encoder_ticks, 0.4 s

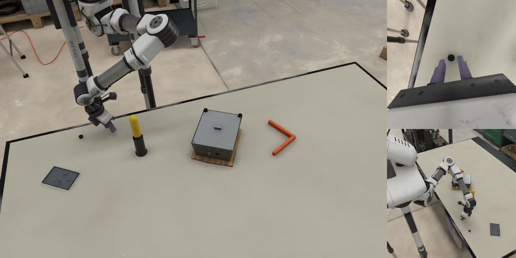R joints -39 102 116 131 89 75 -33, 531 -71 32, -15 21 -97, 82 57 0, 30. Torso joints 637. Base. Camera 1526 21 954, -67 18 -72, 30 95 -4
1605,3213,3371,3540,3060,2900,1675,30,637,0,0,2048

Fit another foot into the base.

1611,3202,3386,3534,3076,2894,1672,30,637,0,0,2048
